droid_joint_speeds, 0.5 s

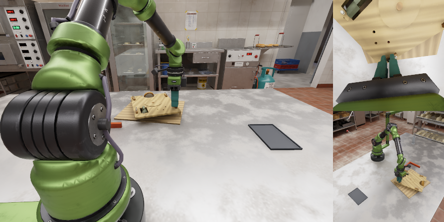R joints 3 42 -27 88 3 65 47, 447 -176 58, 0 0 -100, 98 -18 0, 11. Camera -174 -122 314, 90 -2 -43, -3 -100 -1

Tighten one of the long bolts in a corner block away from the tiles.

[0.17, -0.06, 0.26, 0.03, -0.19, -0.07, -0.86, 0.88]
